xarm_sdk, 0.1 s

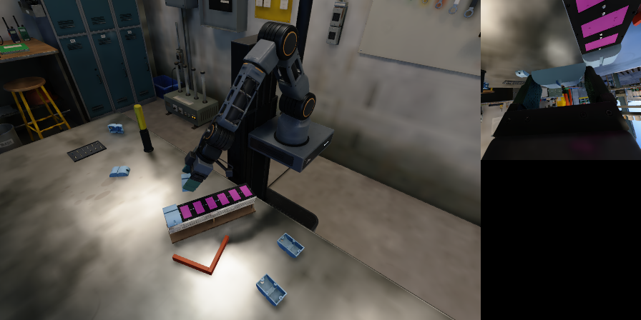R -36 -507 915, -35 -46 -82, 79 -61 0, 74. Base. Camera 484 -862 1476, -50 60 -62, 76 65 2
arm.set_servo_cartesian([-35.8, -506.5, 915.0, 179.9, 35.2, 52.5])
arm.set_gripper_position(673)
base.move(0.0, 0.0, 0.0)

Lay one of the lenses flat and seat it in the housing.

arm.set_servo_cartesian([-2.8, -539.3, 915.2, 180.2, 35.6, 61.5])
arm.set_gripper_position(538)
